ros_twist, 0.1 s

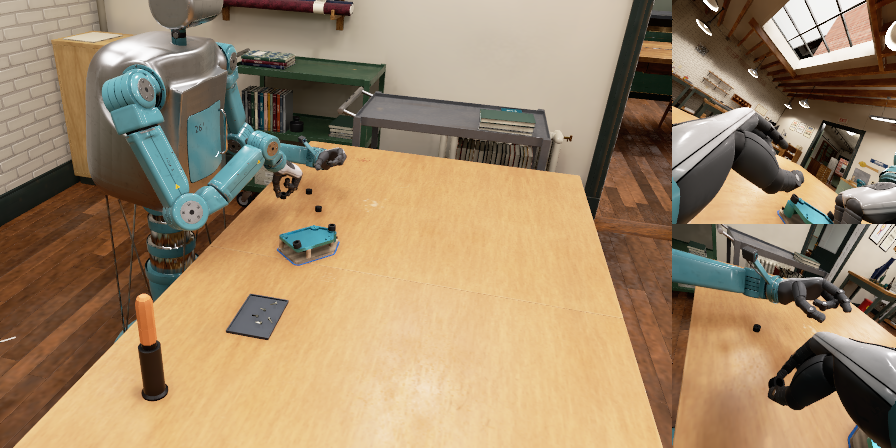R 340 88 74, -25 18 -95, 71 70 -5, 7, tips 15 31 125, 16 62 125, 6 45 62. L 451 159 154, 0 -100 0, -91 0 -42, 25, tips 15 -19 124, 15 -75 125, 6 -43 74. Base. Camera 869 -1420 783, -21 87 -45, 97 26 4

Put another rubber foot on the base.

right_twist: {linear: {x: 0.036, y: -0.048, z: 0.025}, angular: {x: 0.25, y: 0.48, z: -0.48}}
right_gripper: {position: 0.000}
right_thumb: {thumb_x: 0.000, thumb_y: 0.000, thumb_z: 0.000}
right_index: {index_x: 0.000, index_y: 0.000, index_z: 0.000}
right_middle: {middle_x: 0.000, middle_y: 0.000, middle_z: 0.000}
left_twist: {linear: {x: 0.000, y: 0.000, z: 0.000}, angular: {x: 0.00, y: 0.00, z: 0.00}}
left_gripper: {position: 0.025}
left_thumb: {thumb_x: 0.000, thumb_y: 0.000, thumb_z: 0.000}
left_index: {index_x: 0.000, index_y: 0.000, index_z: 0.000}
left_middle: {middle_x: 0.000, middle_y: 0.000, middle_z: 0.000}
cmd_vel: {linear: {x: 0.000, y: 0.000}, angular: {z: 0.00}}
